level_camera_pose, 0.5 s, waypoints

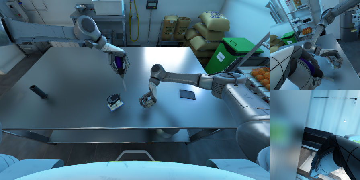R 36 546 309, -79 50 -35, 44 6 -90, 0, tips 19 45 122, 20 56 124, 7 47 78, -11 44 70. L -77 364 410, 9 96 -28, -96 0 -29, 20, tips 16 -33 133, 27 -70 135, 7 -68 134, -12 -46 60. Base. Head 0 52. Camera 652, 0 79 61, 100 0 0
R509637327421550465544506410000t500500500i500500500m500500500r500500500 L481591352509596472404500471020t500500500i500500500m500500500r500500500 B500500500 E500500

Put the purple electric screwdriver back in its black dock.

R505640329433569472569542441000t499495500i499505500m500500502r500500501 L438587368504598479414493450005t497464484i496519493m499516491
